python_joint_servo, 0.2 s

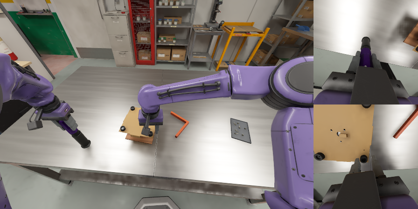R joints 128 13 60 103 -33 -79 96, 421 6 126, 0 0 -100, -1 -100 0, 36. L joints 158 -15 -30 114 46 -67 -26, 432 364 167, 0 0 -100, -7 -100 0, 34. Torso joints 628. Base. Head -3 45. Camera 131 -4 586, 71 -3 -71, -5 -100 0
right.servo_j([2.241, 0.226, 1.055, 1.799, -0.569, -1.375, 1.668])
right.gripper.move(0.036)
left.servo_j([2.763, -0.265, -0.515, 1.987, 0.806, -1.169, -0.448])
left.gripper.move(0.034)
torso.move(0.628)
base.move(0.000, 0.000, 0.000)
head.move(-0.046, 0.786)

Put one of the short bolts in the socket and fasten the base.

right.servo_j([2.304, 0.369, 1.001, 1.902, -0.581, -1.389, 1.677])
left.servo_j([2.762, -0.269, -0.517, 1.987, 0.804, -1.166, -0.447])
left.gripper.move(0.024)
head.move(-0.049, 0.786)
